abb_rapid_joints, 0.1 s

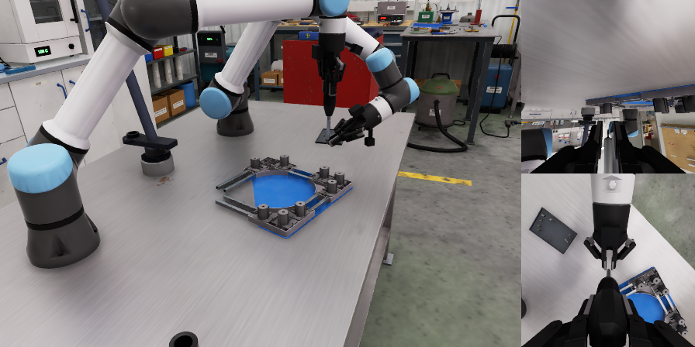R joints 46 41 48 88 89 4, 493 229 1010, -1 0 -100, 68 -74 -1, 34. L joints -9 34 93 68 63 15, 512 245 839, -67 -58 -46, 65 -76 1, 15. Camera 791 -895 1283, -39 81 -43, 91 41 -4
T_ROB_R: MoveAbsJ [46.2,40.9,48.2,88.5,89.3,3.6], vmax, fine, tool0;
T_ROB_R: g_MoveTo 34.0;
T_ROB_L: MoveAbsJ [-9.0,34.3,93.2,68.2,62.6,15.3], vmax, fine, tool0;
T_ROB_L: g_MoveTo 15.0;

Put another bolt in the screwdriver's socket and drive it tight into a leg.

T_ROB_R: MoveAbsJ [46.2,40.7,47.9,88.2,89.4,3.6], vmax, fine, tool0;
T_ROB_R: g_MoveTo 24.6;
T_ROB_L: MoveAbsJ [-9.1,34.4,92.8,67.9,62.6,15.2], vmax, fine, tool0;
